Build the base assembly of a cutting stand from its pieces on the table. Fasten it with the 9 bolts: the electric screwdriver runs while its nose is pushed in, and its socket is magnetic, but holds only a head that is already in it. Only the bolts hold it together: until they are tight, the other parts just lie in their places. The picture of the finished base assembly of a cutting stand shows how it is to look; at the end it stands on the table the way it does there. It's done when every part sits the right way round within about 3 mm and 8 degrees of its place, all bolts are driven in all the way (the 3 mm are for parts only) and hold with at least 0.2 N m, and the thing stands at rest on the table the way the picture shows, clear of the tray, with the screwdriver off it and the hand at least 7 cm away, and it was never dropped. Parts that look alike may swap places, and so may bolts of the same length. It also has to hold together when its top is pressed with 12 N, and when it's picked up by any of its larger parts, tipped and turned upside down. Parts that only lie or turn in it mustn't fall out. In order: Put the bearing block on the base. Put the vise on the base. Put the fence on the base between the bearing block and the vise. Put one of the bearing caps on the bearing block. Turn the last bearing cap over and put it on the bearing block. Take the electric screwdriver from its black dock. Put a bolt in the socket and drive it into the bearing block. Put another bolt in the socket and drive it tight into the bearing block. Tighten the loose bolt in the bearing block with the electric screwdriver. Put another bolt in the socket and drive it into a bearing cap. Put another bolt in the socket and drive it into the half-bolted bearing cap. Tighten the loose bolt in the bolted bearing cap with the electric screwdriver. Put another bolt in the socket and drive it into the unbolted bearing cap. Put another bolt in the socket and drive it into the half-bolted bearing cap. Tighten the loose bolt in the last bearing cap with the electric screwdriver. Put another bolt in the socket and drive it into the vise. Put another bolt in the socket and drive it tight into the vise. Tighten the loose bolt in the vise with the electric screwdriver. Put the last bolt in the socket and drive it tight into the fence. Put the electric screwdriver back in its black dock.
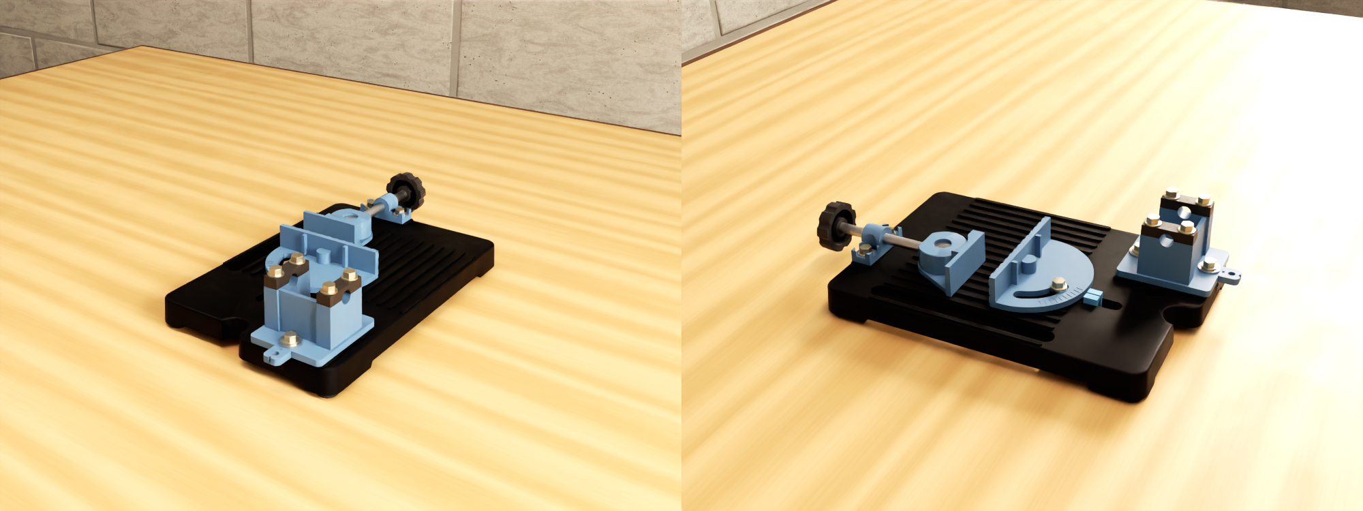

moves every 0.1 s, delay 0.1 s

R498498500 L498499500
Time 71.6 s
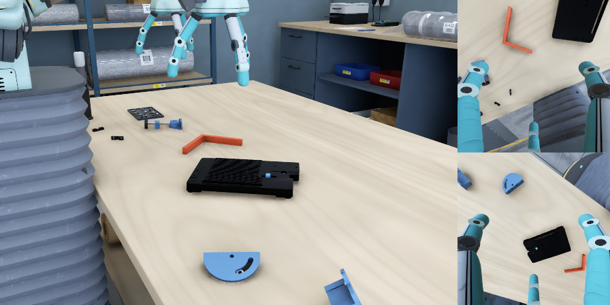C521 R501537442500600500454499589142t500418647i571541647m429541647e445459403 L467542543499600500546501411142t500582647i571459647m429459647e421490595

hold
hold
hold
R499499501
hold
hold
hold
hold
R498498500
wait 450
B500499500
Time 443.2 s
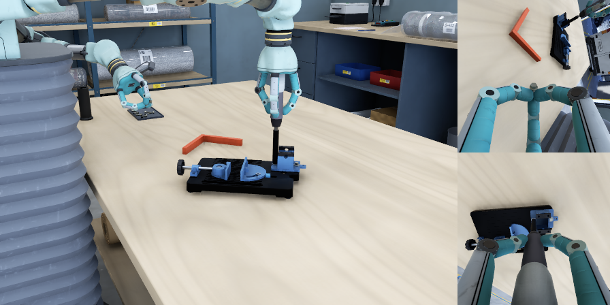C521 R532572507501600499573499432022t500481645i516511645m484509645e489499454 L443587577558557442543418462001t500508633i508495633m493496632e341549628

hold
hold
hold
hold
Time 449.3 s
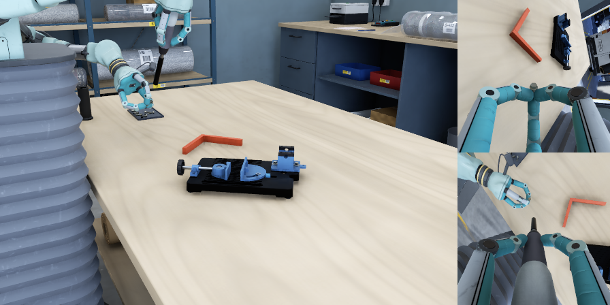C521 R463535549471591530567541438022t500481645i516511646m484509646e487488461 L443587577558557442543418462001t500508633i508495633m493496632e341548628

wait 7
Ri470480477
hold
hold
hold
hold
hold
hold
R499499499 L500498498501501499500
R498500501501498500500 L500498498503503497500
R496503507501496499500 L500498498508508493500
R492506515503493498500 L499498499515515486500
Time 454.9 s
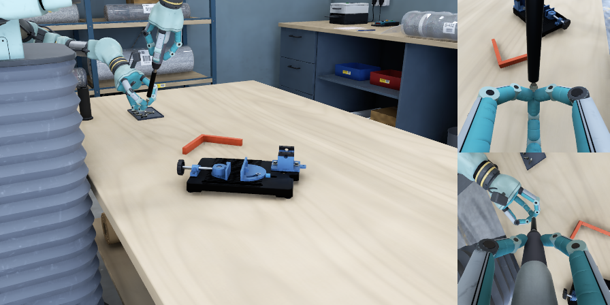C521 R456548564470591530580541456022t500481645i516511646m484509646e485495477 L443587577556561444462459417001t500508633i508495633m493496632e343545630

R498502499500500500500
R498501499
R498500499
R499500499501498499500
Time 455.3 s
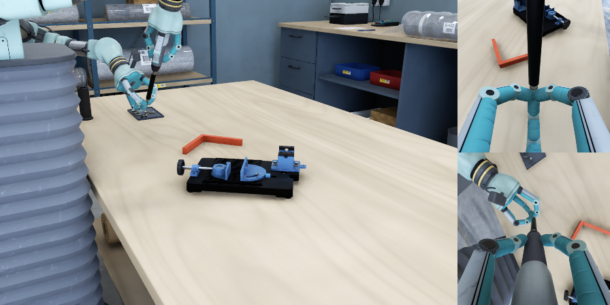C521 R455549565470591530579541455022t500481645i516511646m484509646e485496477 L443587577556561444462459417001t500508633i508495633m493496632e343544630

R500499499501496499500
R500499499501498499500
R499498499498505501500i470480477
hold
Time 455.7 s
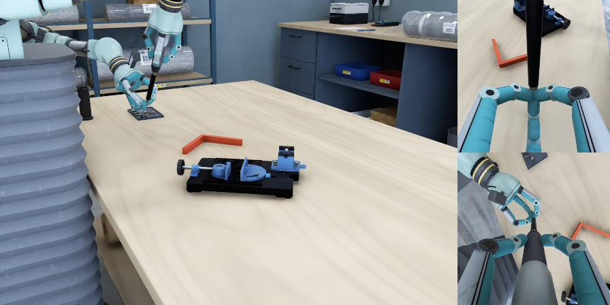C521 R455550565470591530581541457022t500481645i516510646m484509646e485496478 L443587577556561444462459417001t500508633i508495633m493496632e343544630

R499499498501499499500
R499499498502496499500
R500499498500502501500
R500498499499504501500
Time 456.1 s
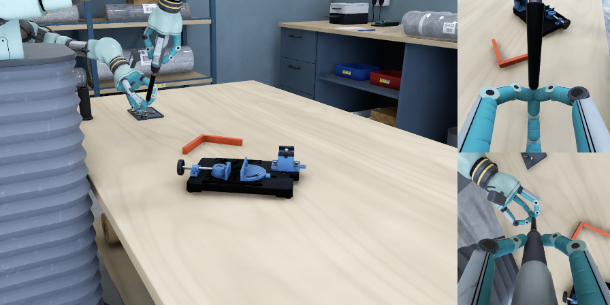C521 R455550565470591530580541457022t500481645i516510646m484509646e485497477 L443586577556561444462459417001t500508633i508496633m493496632e343544630

R500498499500498499500
R499498499502494498500 Lm503502498
R499498498501498499500
R499498498500502500500
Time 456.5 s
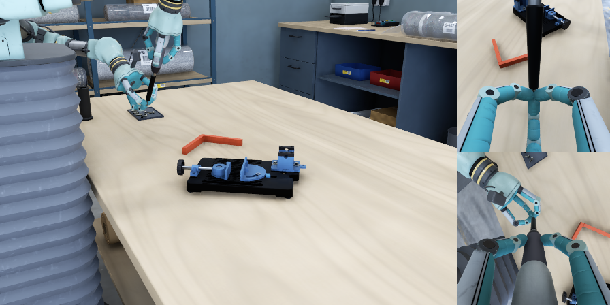C521 R455550565470591530581541458022t500481645i516510646m484509646e485497478 L443586577556561444462459417001t500508633i508496633m494496632e343544630

R499498498499503500500
hold
hold
hold
hold
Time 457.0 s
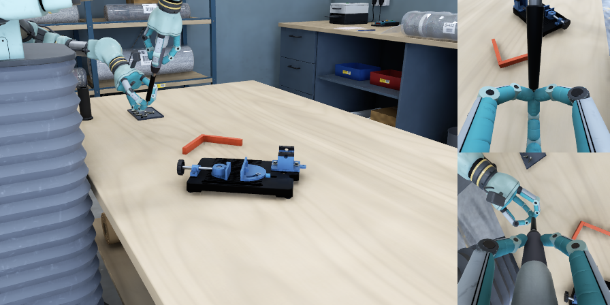C521 R455550565470591530580541455022t500481645i516510646m484509646e485497478 L443587577556561444462459417001t500508633i508496633m494496632e343544630

hold
hold
hold
hold
hold
hold
R500498498
hold
hold
hold
hold
hold
Lt500497499
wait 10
Lt500498499i497503497m502501499
Lt500499500i499500500m501500500
Lt500501500i501499500m499499500
Ri470479477 Lt500503500i503499500m497499500
Lt500505500i504498500m496498500
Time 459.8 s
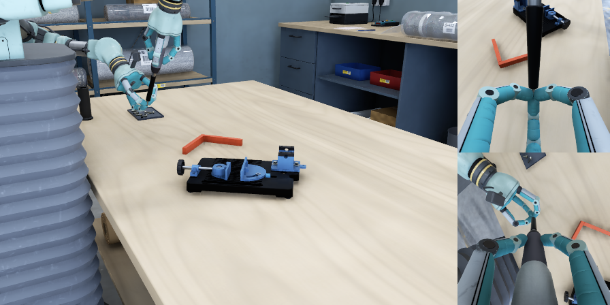C521 R455550565470591530580541455022t500481645i516510646m484509646e485497478 L443587577556561444462459417002t500509633i509495633m493496632e343544630

Lt500508500i506497500m494497500
Lt500506499m495497500
Li502498499m496498500
hold
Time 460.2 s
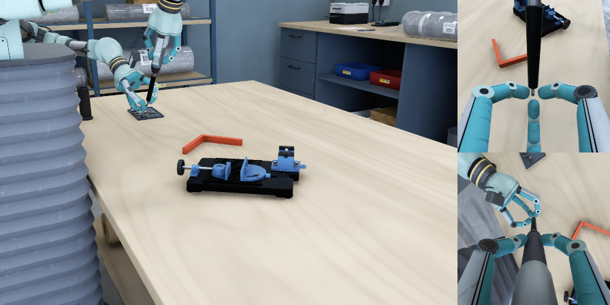C521 R455550565471591530580540455022t500481645i516510646m484509646e485497478 L443587577556561444462459417015t500516633i514492633m488493632e343544630

hold
R500496498t501524487
R501492496t501524487
R503487494t501524487
R506482491t501524486 L498498500
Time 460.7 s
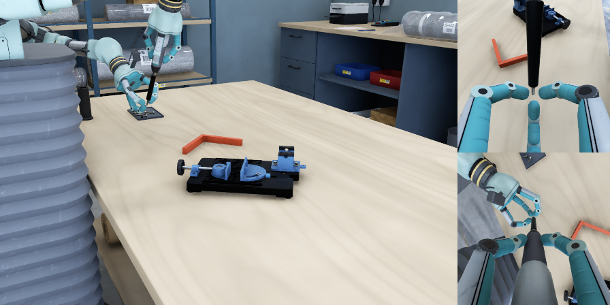C521 R455549565471591530580540455022t500480645i516510646m484509646e485496478 L443587577556561444462459417017t500517632i514492632m486492632e343544630

R512483487499500500500t501524486 L495495503t500499500i499501500m501500500
R519489482498501499500t501524487m529483479 L490489508t500497499i496503498m504502498
R528496476496502498500t501524487 L487485513501500501500t500494497i492505495m508504495
R538500469495503496500t501524487 L486486517502501502500t500492495i490506493m510506493
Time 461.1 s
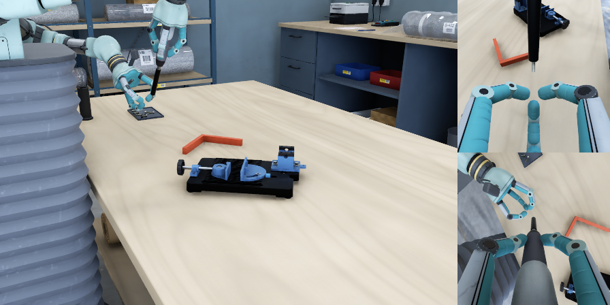C521 R462545559472592528580539453022t500480645i516510646m484509646e486492472 L440584580556561444462459417010t500514631i511494631m489494631e339541631

R545501463494503495500t501524486 L486491523504501505500t500493496m508505494
R550503460493504495500t501524486i470480476 L486497532506501509500t500495499i495503498m505503498
R551503459493504495500t501524486 L485500542508501513500t500504504i504496504m496497504
R550503458493504495500t501524486 L483503551510501517500
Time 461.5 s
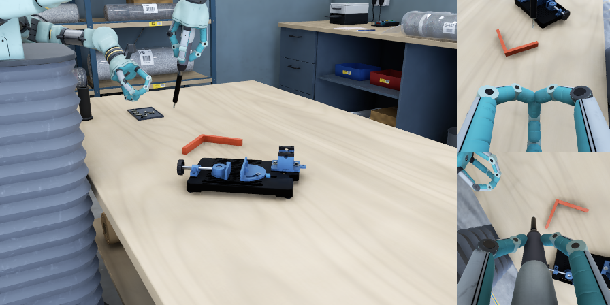C521 R477546547478595523579531448022t500480645i516510646m484509646e487490464 L436582589551568447464461415000t500509629i507497628m493497629e337536633

R550503457493504494500t501524486 L482504556512501518500i504496504
R550503457494504494500t501524486 L482505558513501519500
R550504457494504494500t501524486 L482506558513501519500m499499501
R550503457494504494500t501524486 L482506558513501519500
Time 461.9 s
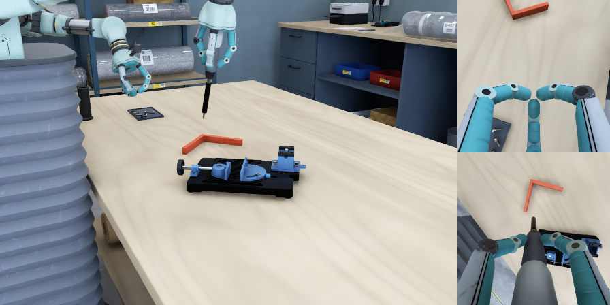C521 R496548532485598516578522442022t500480645i516510646m484509646e487488455 L429585610533584457471466411010t500513632i511493633m489494632e338529635

R550502457493504494500t501524486 L483506558513501519500
R550502458493504494500t501524486 L483506558513501519500
R549503458493504494500t501524486 L482506558514501519500
R549503458494504494500t501524486 L482506558515501519500
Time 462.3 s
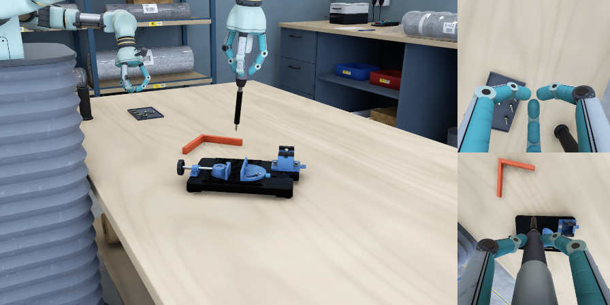C521 R515550517492599508576511437022t500480645i516510646m484509646e487486449 L422588632512595470477474406010t500513632i511493633m489493632e345525637

R545502460495503494500t501524486 L483506556514500518500
R540502465495503495500t501525486 L484506551513500516500
R530501473496503496500t501525486 L487509542511500513500
R519500483497502497500t501524486i469480476 L490515529509501510500
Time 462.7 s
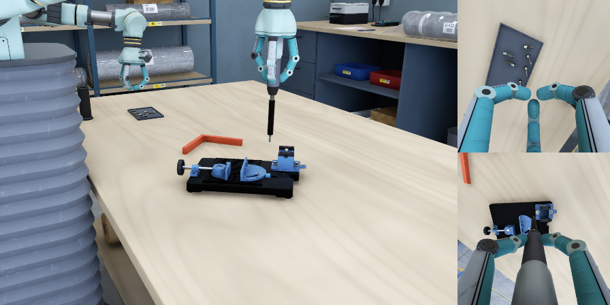C521 R531552503498600502574502433022t500481645i516510646m484509646e487486447 L416591652491599486482484403010t500513632i511493633m489493632e353521637

R509499490t501524486 L494523517
R503500496t501524486 L497530507503501503500
R500502498t501525486 L498531502
R499503499t501525486m528484480 L499523499
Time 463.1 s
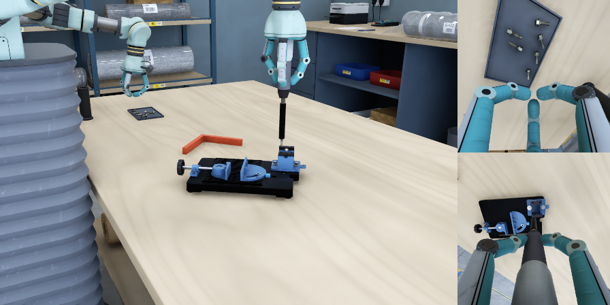C521 R535553500500600500573500432022t500480645i516510646m484508646e487487447 L414600659484598491482488402010t500513632i511493633m489493632e359524636

R498502499t501525486 L500512498
R498501499t501524486 L500504498
R498500498t501524486
Rt501524486
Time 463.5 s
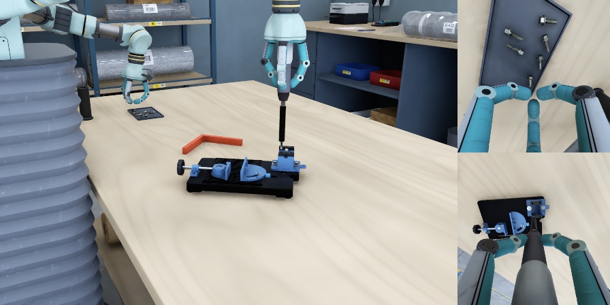C521 R535554500501600500573500432022t500481645i516510646m484508646e487488447 L414605659484598492481489402010t500513632i511493633m489493632e361527636

Rt501525486 L499498499
Rt501525486
Rt501525486
R499498499t501524486
Rt501524486
Rt501525486
Rt501525486
Rt501525486
Rt501525486
Rt501525486
Rt501525486
Rt501525486
Rt501525486
Rt501525486
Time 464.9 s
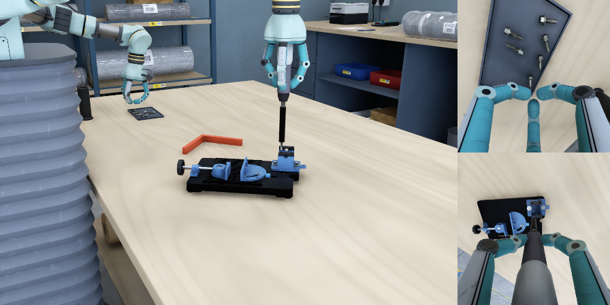C521 R535554500501600500573500432022t500481645i516510646m484509646e487488447 L414605659484598492482489402010t500513632i511493633m489493632e361527636

Rt501525486
Rt501525486
Rt501525486i469479475
Rt501525486
Rt501525486
R499499499t501525486
R498501498t501525486
R498502498t501525486
R498502498t501525486
R499501499t501525486
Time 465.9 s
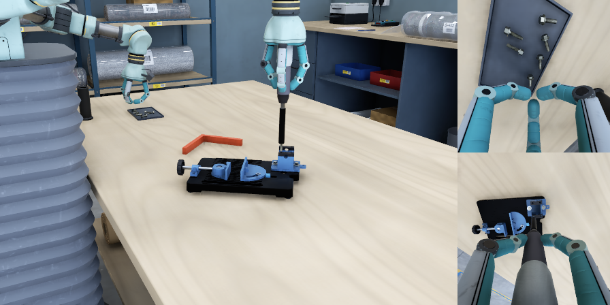C521 R535555500501600500573500432022t500481645i516510646m484509646e487488447 L414605659484598492482489402010t500513632i511493633m489493632e361527636

R499501499t501525486
R499501499t501525486
Rt501525486m527484481
R498500499t501525486
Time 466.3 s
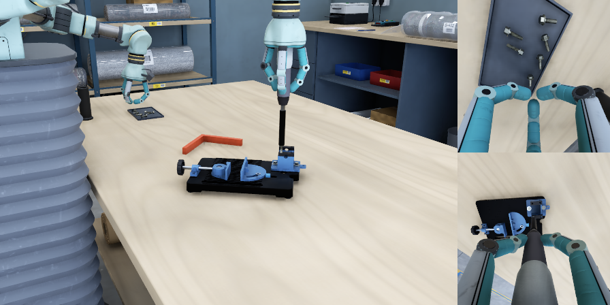C521 R535557500501600500573500432022t500481645i516510646m484509646e488489447 L414605659484598492482489402010t500513632i511493633m489493632e361527636

Rt501525486
Rt501525486
Rt501525486
Rt501525486
Rt501525486
Rt501525486
Rt501525486
Rt501525486
Rt501525486
Rt501525486
Rt501525486
R499498498t501525486
Rt501525486
Rt501525486
Rt501525486
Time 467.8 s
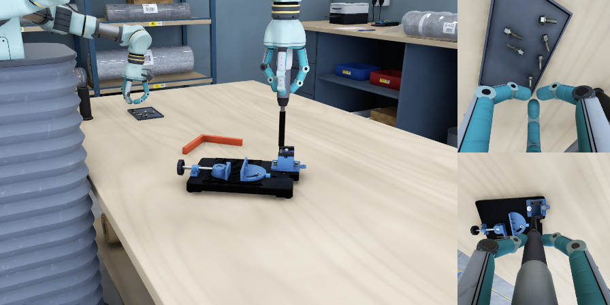C521 R535557500501600500573500432022t500481645i516510646m484508646e488489447 L414605659484598492482489402010t500513632i511493633m489493632e361527636

Rt501525486
Rt501525486m527485481
Rt501525486
Rt501525486
Rt501525486
Rt501525486
Rt501525486
Rt501525486
Rt501525486
Rt501525486
Rt501525486
Rt501525486
Rt501525486m527485482
Rt501525486
Rt501525486
Rt501525486
Rt501525486
Rt501525486
Rt501525486
Rt501525486
Rt501525486
Rt501525486
Rt502525486
Rt502525486
Rt502525486
Rt502525486
Rt502525486 L499501499
R498499499t502525486 L499505499
R498500499t502525486 L499510499
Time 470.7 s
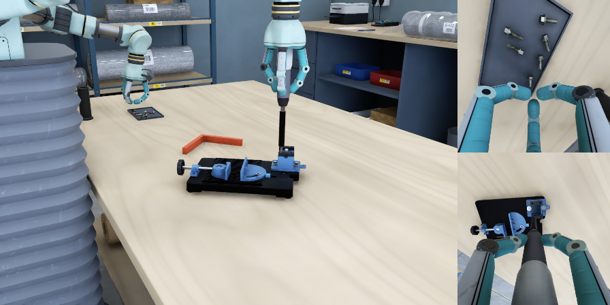C521 R535557500501600500573500432022t500481645i516510646m484509646e488489447 L414606659484598492482489402010t500513632i511493633m489493632e361527635

R498502499t502525486m526485482 L500515499
R499502499t502525486 L500515499500500499500
R499502499t502525486 L499513499
R499501499t502525486 L499508499t500495500i496503500m504502500
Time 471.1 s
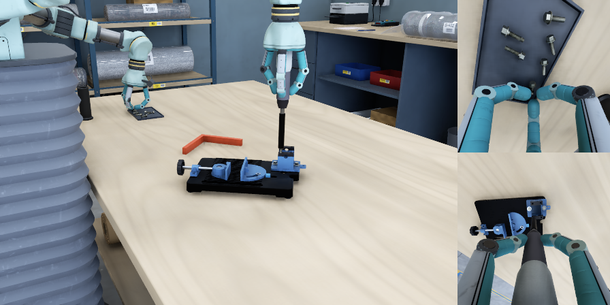C521 R535558500500600500573500432022t500481645i516510646m484509646e488490447 L414611659484598492482489402010t500513632i511493633m489493632e362530635

R498500499t502525486
R498500499t502525486 Lt500495500i495503499m504503500
R499500498t502525486 Li498501500m504503500
Rt502525486 Lt500498499i497502498m502502498
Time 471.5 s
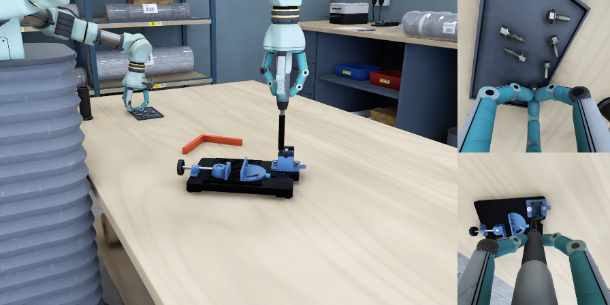C521 R535559500501600500573500432022t500481645i516510646m484509646e488491447 L414613659485598492482489402003t500509633i508495633m492495633e363531634

Rt502525486 Lt500496496i493504494m506503495
R499500499t502525486 Lt500493494i489506491m509505492
Rt502525486 Lt500493494i489507491
Rt502525486
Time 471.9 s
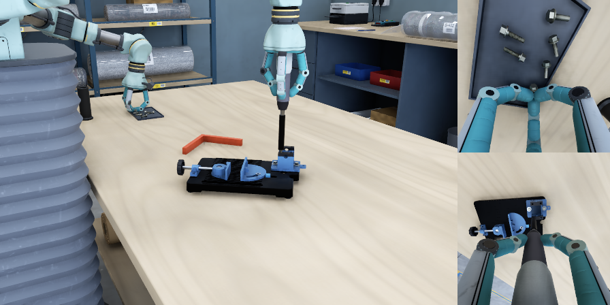C521 R535559500501600500573500432022t500481645i516510646m484509646e488491447 L414613659485598492481489402001t500509632i507495632m493496631e363531634

Rt502525486 Li491507492m508504494
Rt502525486
Rt502525486 Lm507503495
Rt502525486 Li491508492
Rt502525486
Rt502525486
Rt502525486
Rt502525486 Li491508491
Rt502525486
Rt502525486 Li491509491
Rt502525486m526485483
Rt502525486
Rt502525486 Lm507502496
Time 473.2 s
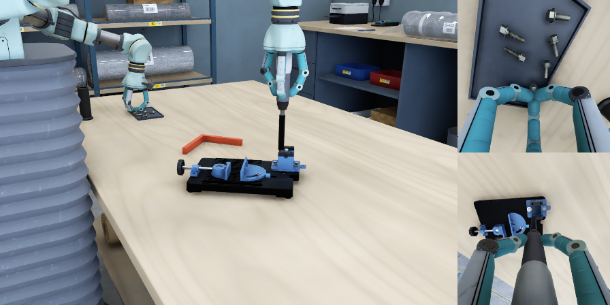C521 R535559500501600500573500432022t500481645i516510646m484509646e488491447 L414613659485598492481489402000t500509632i507495632m494496631e363531634

Rt502525486
Rt502525486
Rt502525486
Rt502525486i469478475 Li491510491
R499502498t502525486 L499495499
R499504498t502525486 L499490499
R499505498t502525486 L500485499m506502496
R499506499t502524486i469479475 L500480498
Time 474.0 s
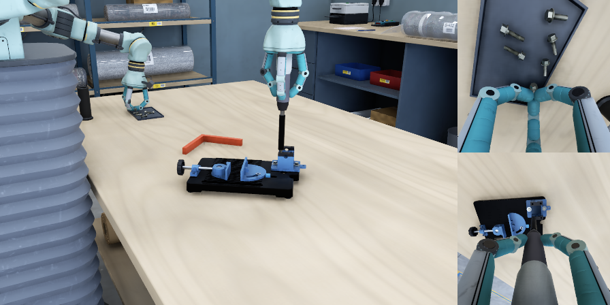C521 R535560500501600500573500432022t500481645i516510646m484509646e488491447 L414611659485598492482489402000t500509632i507495632m494496631e362530634

Rt502524486 L500470498
Rt502525486 L500461498
Rt502524486 L501455495500499500500m506502497
Rt502524487 L502456490499497499500
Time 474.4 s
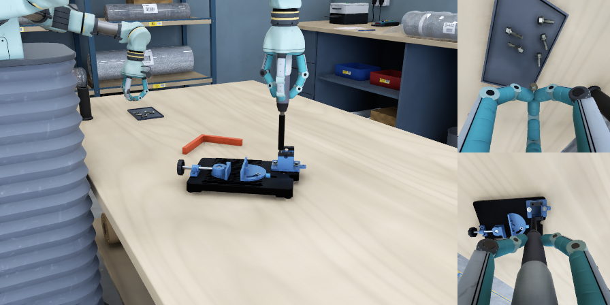C521 R535560500501600500573499432022t500481645i516510646m484509646e488492447 L414598659485599492482489402000t500509632i507495632m494497631e359523637

Rt502524487i470479476 L506465479497493496500i491510490m505502497
Rt502524486 L510477468494488493500
R499503498t502524486i470478475 L514488455492483491500e485510499
Rt502524486 L517495446490480490500t500492494m505501497
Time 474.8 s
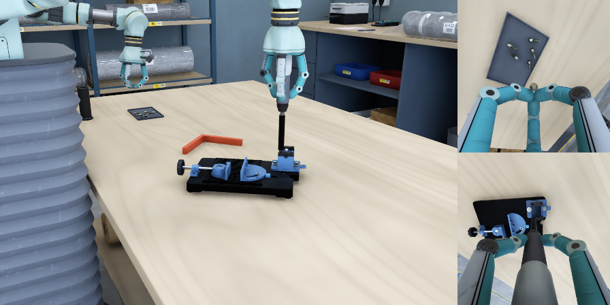C521 R535560500501600500573499432022t500481645i516510646m484509646e488492447 L417589651492599487491486401000t500509632i507496632m494497631e355520638

Rt502524486i470479476 L519497442489479489500
Rt502524486 L519498440487478489500
Rt502524486 L520497440486478489500i491511490m504501498
Rt502524486 L520497440485478490500
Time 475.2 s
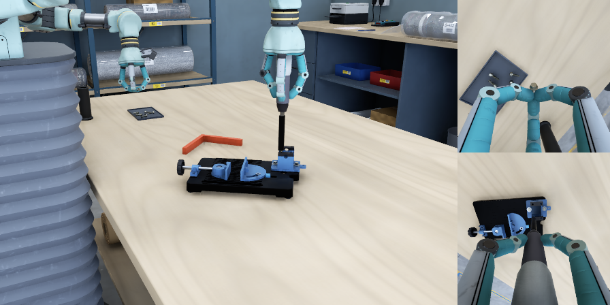C521 R535561500501600500573499432022t500481645i516510646m484509646e488491447 L424589630510596473514472405000t500509632i507496632m495496631e349526637

Rt502524486 L521497439484479490500t500493495i491509491m507505493
Rt502524486 L520498439483479491500
Rt502524486 L520499439482480492500
Rt502524486 L520499440481480492500t500494496i493508492m506503495
